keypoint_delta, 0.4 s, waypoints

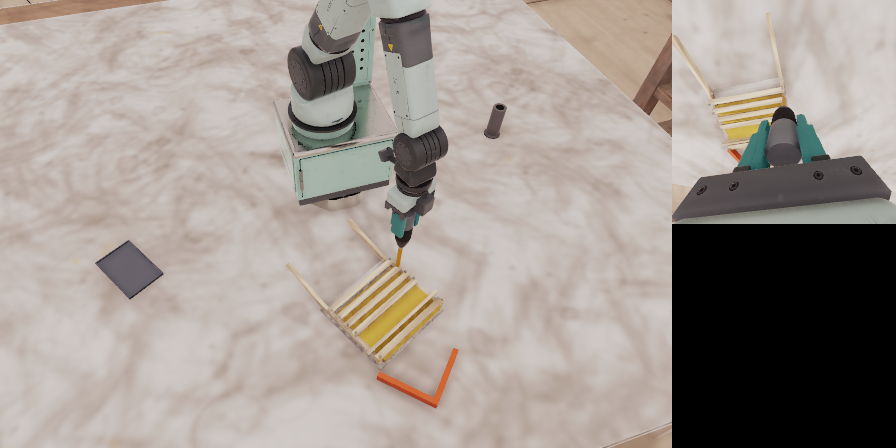R 146 816 648, -1 100 1, 73 0 68, 36. Camera 1010, 0 78 62, 100 0 0

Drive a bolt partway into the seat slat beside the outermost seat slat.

R500499500526500525474500476
